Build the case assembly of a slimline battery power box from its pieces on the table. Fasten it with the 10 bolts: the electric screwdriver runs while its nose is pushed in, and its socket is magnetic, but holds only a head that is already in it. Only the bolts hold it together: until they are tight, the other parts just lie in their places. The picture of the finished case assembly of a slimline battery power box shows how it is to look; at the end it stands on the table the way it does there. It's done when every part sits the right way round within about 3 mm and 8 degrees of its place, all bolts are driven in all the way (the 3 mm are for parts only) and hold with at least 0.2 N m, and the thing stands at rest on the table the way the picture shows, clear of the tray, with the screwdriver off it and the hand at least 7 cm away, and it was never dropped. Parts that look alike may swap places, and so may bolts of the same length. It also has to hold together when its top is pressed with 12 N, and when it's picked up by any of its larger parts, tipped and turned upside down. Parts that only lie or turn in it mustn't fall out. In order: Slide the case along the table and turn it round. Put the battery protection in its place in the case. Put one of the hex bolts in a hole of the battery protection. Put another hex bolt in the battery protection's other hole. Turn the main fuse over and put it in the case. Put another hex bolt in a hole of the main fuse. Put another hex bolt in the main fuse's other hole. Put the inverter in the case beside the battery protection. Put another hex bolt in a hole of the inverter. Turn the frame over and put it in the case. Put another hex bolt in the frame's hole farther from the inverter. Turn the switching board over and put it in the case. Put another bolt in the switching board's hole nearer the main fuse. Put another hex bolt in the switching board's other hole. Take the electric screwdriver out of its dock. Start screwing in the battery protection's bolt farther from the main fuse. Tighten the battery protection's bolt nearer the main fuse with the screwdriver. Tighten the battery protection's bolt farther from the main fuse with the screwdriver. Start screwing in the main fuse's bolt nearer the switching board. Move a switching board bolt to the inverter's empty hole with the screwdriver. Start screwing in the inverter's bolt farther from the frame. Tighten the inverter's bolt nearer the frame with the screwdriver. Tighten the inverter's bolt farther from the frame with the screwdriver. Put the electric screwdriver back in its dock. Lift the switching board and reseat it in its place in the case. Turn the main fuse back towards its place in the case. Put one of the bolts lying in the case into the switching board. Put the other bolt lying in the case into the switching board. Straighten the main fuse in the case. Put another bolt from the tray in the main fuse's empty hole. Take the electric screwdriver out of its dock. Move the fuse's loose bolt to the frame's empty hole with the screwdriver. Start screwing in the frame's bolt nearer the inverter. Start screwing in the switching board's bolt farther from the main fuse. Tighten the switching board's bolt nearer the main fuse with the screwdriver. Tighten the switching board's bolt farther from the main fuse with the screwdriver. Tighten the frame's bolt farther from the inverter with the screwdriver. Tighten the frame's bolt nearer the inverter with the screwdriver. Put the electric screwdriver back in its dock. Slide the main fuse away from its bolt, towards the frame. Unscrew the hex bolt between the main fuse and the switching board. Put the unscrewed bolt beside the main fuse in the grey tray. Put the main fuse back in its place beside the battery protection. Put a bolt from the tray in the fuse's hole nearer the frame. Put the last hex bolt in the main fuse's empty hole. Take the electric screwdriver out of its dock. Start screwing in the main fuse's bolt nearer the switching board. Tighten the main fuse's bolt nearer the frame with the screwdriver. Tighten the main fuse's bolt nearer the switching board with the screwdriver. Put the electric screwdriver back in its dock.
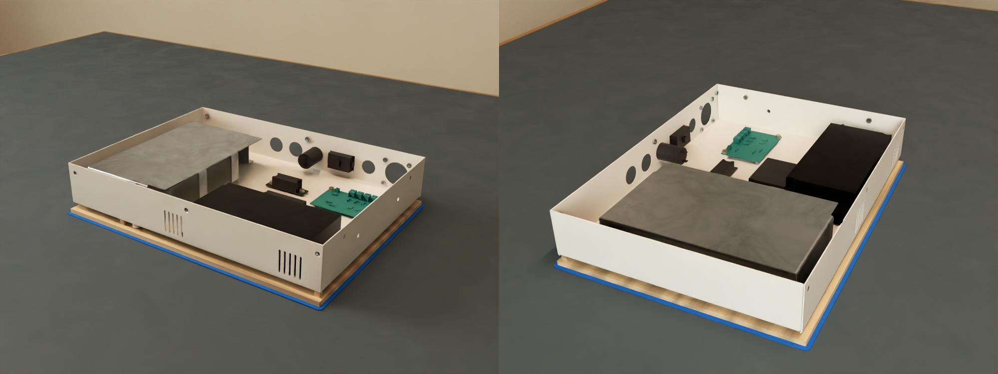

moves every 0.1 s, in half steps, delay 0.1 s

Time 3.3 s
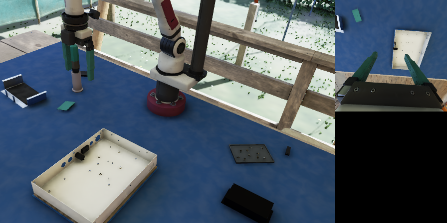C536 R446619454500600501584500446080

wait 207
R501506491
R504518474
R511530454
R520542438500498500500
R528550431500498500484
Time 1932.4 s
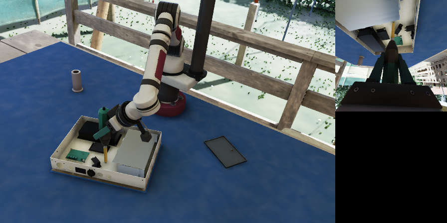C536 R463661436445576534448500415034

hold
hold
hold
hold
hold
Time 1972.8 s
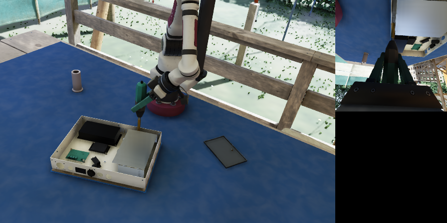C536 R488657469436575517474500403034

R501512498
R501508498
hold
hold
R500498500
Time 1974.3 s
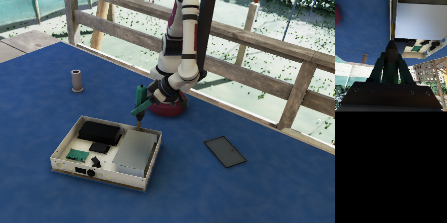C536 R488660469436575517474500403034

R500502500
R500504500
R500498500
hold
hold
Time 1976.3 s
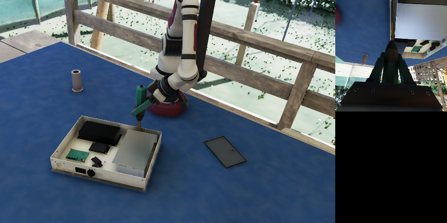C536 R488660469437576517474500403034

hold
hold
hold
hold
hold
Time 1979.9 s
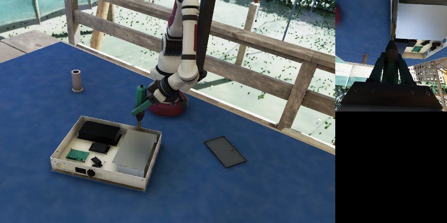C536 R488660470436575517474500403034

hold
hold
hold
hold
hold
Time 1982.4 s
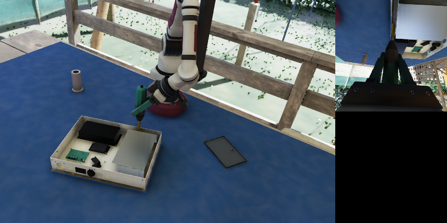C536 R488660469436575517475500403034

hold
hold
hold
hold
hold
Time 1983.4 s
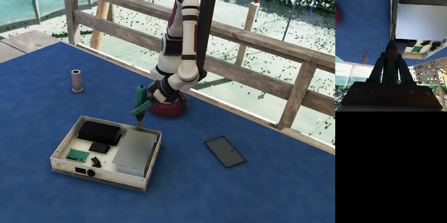C536 R488660469436575517474500403034

hold
hold
hold
hold
hold
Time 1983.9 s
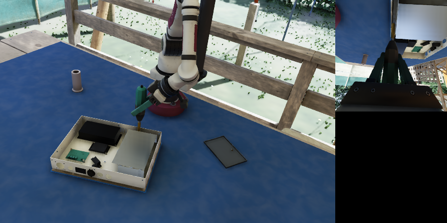C536 R488660469436575517475500403034

hold
hold
hold
hold
hold
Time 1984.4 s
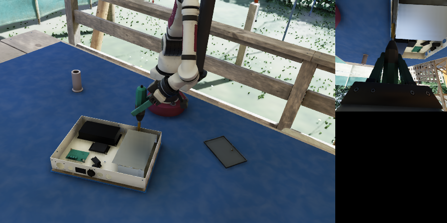C536 R488660469436575517475500403034

hold
hold
hold
hold
hold
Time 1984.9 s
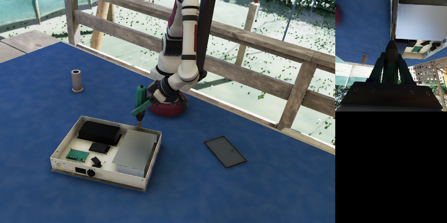C536 R488660469436575517475500403034

hold
hold
hold
hold
hold
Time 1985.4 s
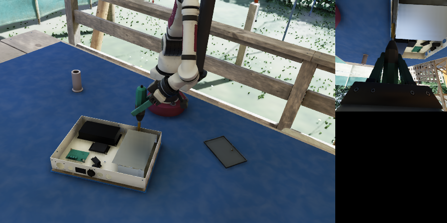C536 R488660469436575517475500403034

hold
hold
hold
hold
hold
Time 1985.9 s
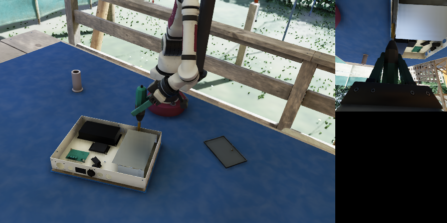C536 R488660469436575517474500403034

hold
hold
hold
hold
hold
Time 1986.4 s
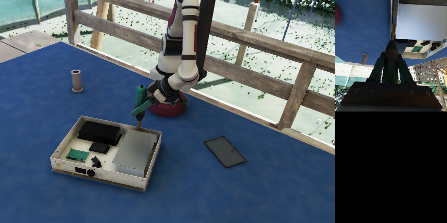C536 R488660469436575517474500403034

hold
hold
hold
hold
hold
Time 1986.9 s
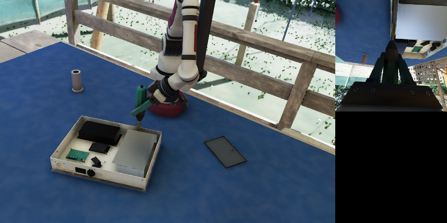C536 R488660469436575517475500403034

hold
hold
hold
hold
hold
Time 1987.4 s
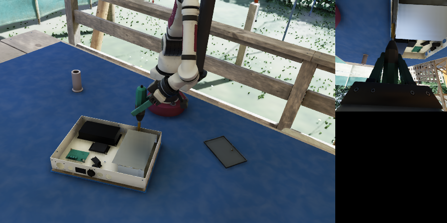C536 R488660469436575517475500403034

hold
hold
hold
hold
hold
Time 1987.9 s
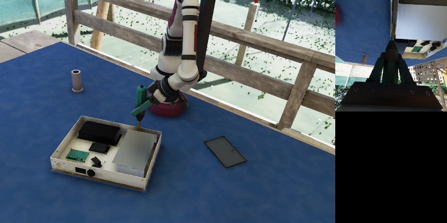C536 R488660469436575517475500403034

hold
R500500500
R500496500
R500494500
R499492502
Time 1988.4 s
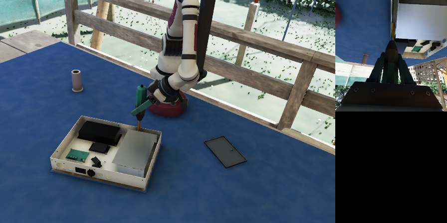C536 R488660469437575517474500403034

R500488500
R500486500
R500486500
R500486500
hold
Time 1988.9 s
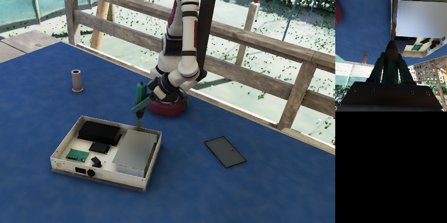C536 R488657470437575517474500403034

hold
R500498500
hold
hold
hold
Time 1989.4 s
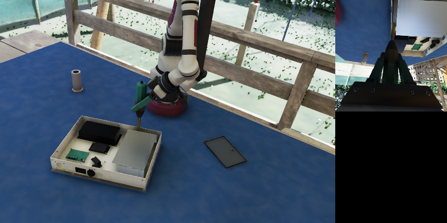C536 R488657470436575517474500403034

hold
hold
hold
hold
hold
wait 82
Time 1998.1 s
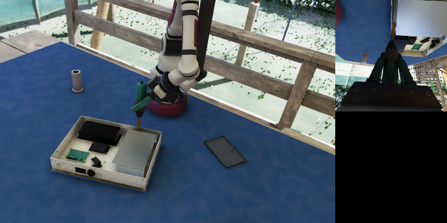C536 R488657470436575517474500403034

hold
hold
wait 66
R500502500
R500506497
R500508497
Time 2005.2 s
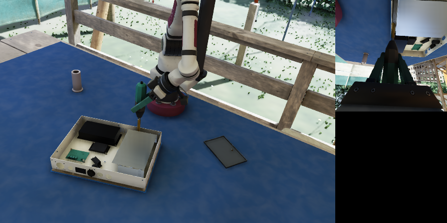C536 R487657470436575517474500403034

R501508498
R500506500
R500504500
R502502501
R502502501
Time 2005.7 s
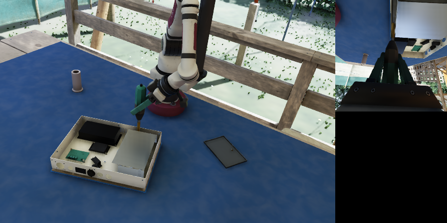C536 R487659469436575517474500403034

hold
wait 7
R501498498
R500498497
hold
hold
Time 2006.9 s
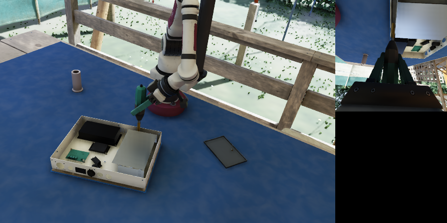C536 R487660469436575517474500403034

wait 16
R501498498
hold
hold
hold
hold
hold
hold
hold
hold
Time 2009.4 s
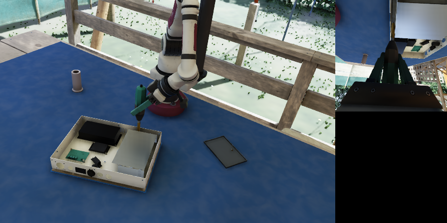C536 R487660469436575517474500403034

hold
hold
hold
R498498499
hold
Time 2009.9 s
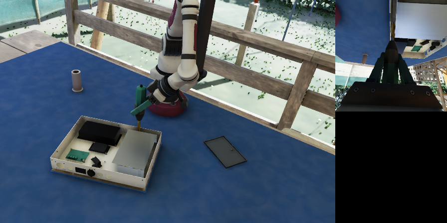C536 R487660469436575517474500403034

hold
hold
hold
hold
hold
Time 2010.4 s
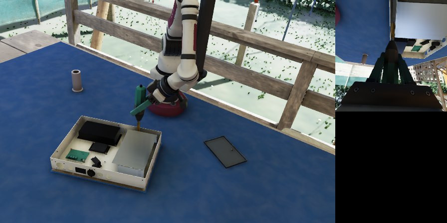C536 R487660469436575517474500403034

hold
R502500501
hold
R500500500
R500502500
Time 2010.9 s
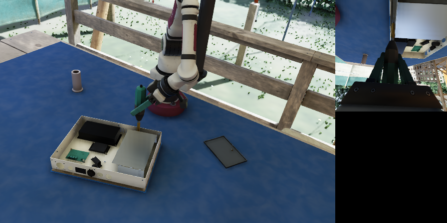C536 R487660469436575517474500403034

hold
R500500500
R500502500
hold
R500498500
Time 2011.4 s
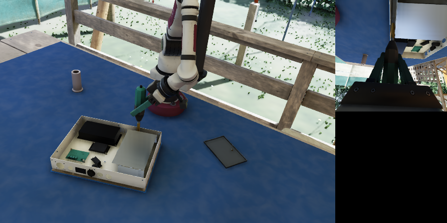C536 R487660469436575517474500403034

hold
hold
hold
hold
hold
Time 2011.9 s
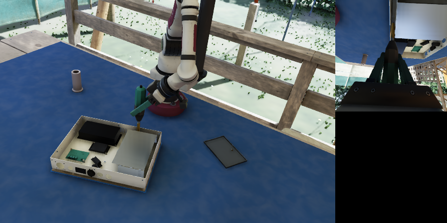C536 R487660469436575517474500403034

hold
hold
hold
hold
hold
hold
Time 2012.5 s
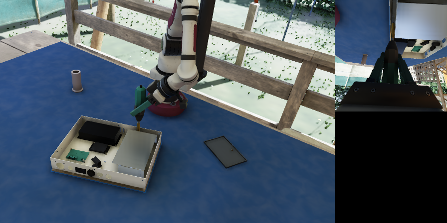C536 R487660469436575517474500403034

hold
hold
hold
hold
hold
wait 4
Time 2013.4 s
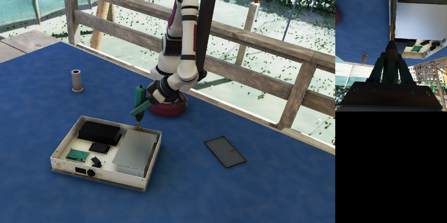C536 R487660469436575517474500403034

hold
hold
hold
hold
hold
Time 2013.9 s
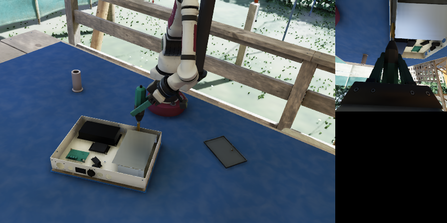C536 R487660469436575517474500403034

hold
hold
hold
hold
hold
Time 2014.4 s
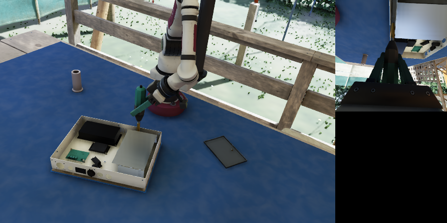C536 R487660469436575517474500403034

hold
hold
hold
hold
hold
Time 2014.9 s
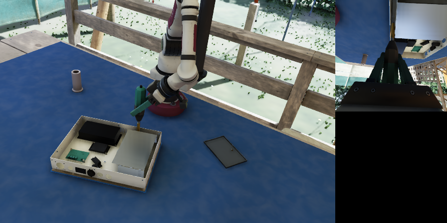C536 R487660469436575517474500403034

hold
hold
hold
hold
hold
hold
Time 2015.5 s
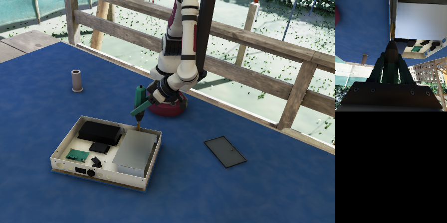C536 R487660469436575517474500403034

hold
hold
hold
hold
hold
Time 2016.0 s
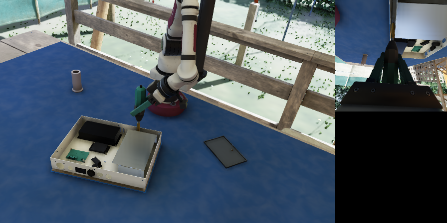C536 R487660469436575517474500403034

hold
hold
R502500501
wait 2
R500500503
hold
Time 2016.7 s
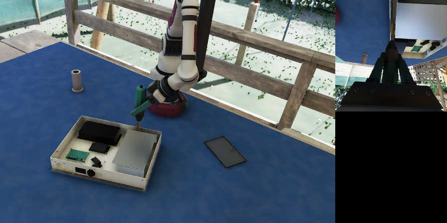C536 R487660469436575517474500403034

hold
R499500502
hold
hold
hold
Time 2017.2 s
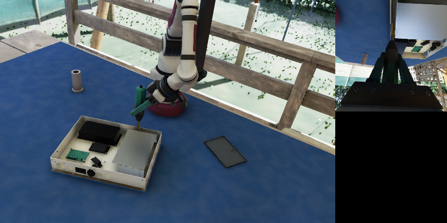C536 R487661469437575517474500403034

hold
hold
hold
hold
hold
